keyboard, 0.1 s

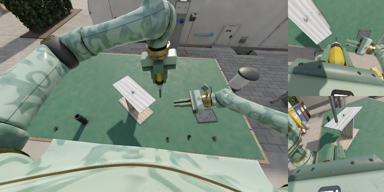R 171 454 247, -92 39 9, 11 4 99, 8. L 65 300 276, 17 99 -1, 98 -17 -8, 33. Base. Head 5 57. Camera 677, 0 84 55, 100 0 0

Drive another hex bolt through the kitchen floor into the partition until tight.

R> d18 f11 w4 k4 e2 l4 L> a15 w16 j2 x33
